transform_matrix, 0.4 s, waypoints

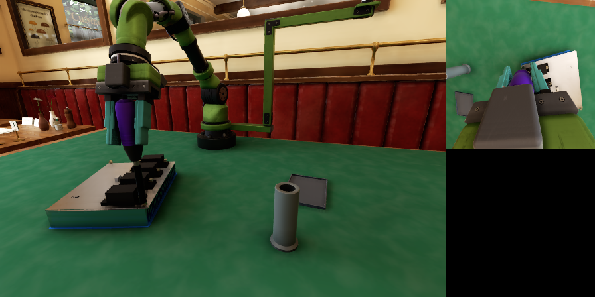R 563 106 187, 36 11 -93, 29 -96 0, 41. Camera 831 410 283, -86 -40 -31, -40 91 -4
matrix: 0.888 0.289 0.356 0.563 0.268 -0.957 0.109 0.106 0.372 -0.001 -0.928 0.187; gripper: 0.041

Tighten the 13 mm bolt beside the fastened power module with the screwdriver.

matrix: 0.889 0.287 0.358 0.562 0.268 -0.958 0.103 0.107 0.372 0.005 -0.928 0.183; gripper: 0.001
